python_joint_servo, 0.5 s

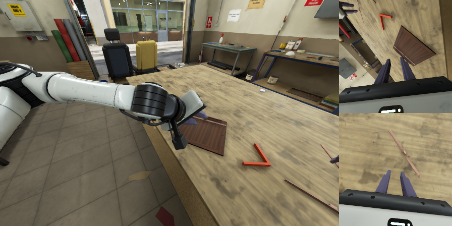R joints 80 71 -92 63 -104 60 47, 533 -659 859, 29 -28 -92, -75 -66 -3, 34. L joints 99 33 -92 124 -128 62 -49, 491 -30 1049, 62 -47 -63, -18 70 -70, 34. Torso joints 352. Base. Camera 154 17 1333, 77 15 -62, 20 -98 0
right.servo_j([1.399, 1.234, -1.605, 1.103, -1.816, 1.051, 0.826])
right.gripper.move(0.034)
left.servo_j([1.734, 0.568, -1.608, 2.171, -2.233, 1.076, -0.858])
left.gripper.move(0.034)
torso.move(0.352)
base.move(0.000, 0.000, 0.000)

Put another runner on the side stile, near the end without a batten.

right.servo_j([1.201, 1.443, -1.530, 1.009, -1.265, 0.695, -0.226])
left.servo_j([1.734, 0.567, -1.608, 2.171, -2.233, 1.077, -0.857])
